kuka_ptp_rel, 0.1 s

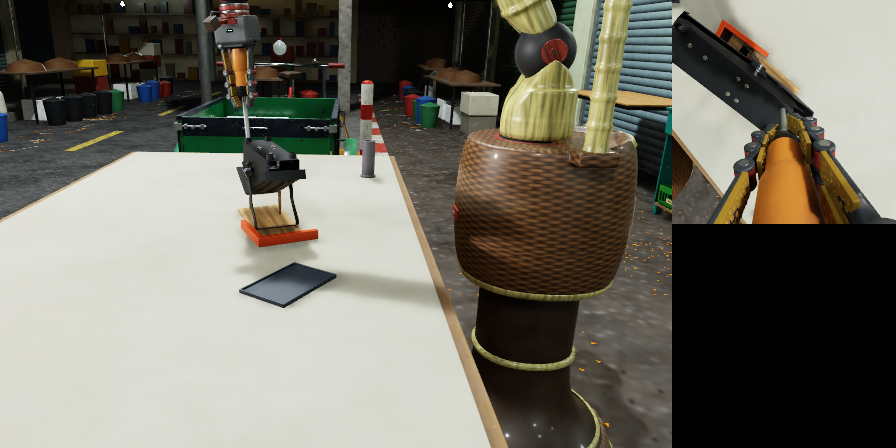R joints -1 30 16 71 1 66 115, 706 12 270, -7 1 -100, 90 -42 -7, 25. Torso joints 215. Base. Camera 454 1289 400, 3 -95 -31, -100 -3 1

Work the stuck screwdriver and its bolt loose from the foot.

PTP_REL {A1 0.00, A2 -0.09, A3 0.02, A4 0.10, A5 0.00, A6 -0.05, A7 -0.01}
GRIP(5.9)
